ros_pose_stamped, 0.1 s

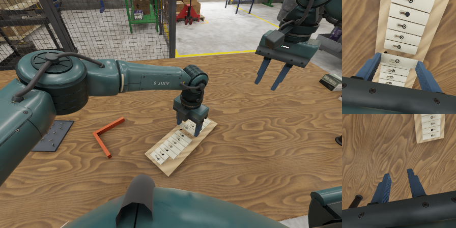R 419 -342 245, 0 0 -100, 78 63 0, 34. L 446 -135 52, 0 0 -100, -79 -61 0, 72. Base. Camera 109 -13 490, 68 -12 -72, -17 -99 0
right_pose: {position: {x: 0.4185, y: -0.3418, z: 0.2454}, orientation: {x: 0.431, y: 0.902, z: 0.003, w: 0.000}}
right_gripper: {position: 0.0341}
left_pose: {position: {x: 0.4463, y: -0.1352, z: 0.0520}, orientation: {x: 0.897, y: -0.442, z: 0.000, w: 0.003}}
left_gripper: {position: 0.0716}
base: {forward: 0.0000, left: 0.0000, turn_left: 0.000}

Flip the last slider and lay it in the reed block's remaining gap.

right_pose: {position: {x: 0.4186, y: -0.3418, z: 0.2453}, orientation: {x: 0.431, y: 0.902, z: 0.003, w: 0.000}}
left_pose: {position: {x: 0.4442, y: -0.1359, z: 0.0400}, orientation: {x: 0.897, y: -0.443, z: 0.000, w: 0.003}}
left_gripper: {position: 0.0677}
base: {forward: 0.0000, left: 0.0001, turn_left: 0.000}
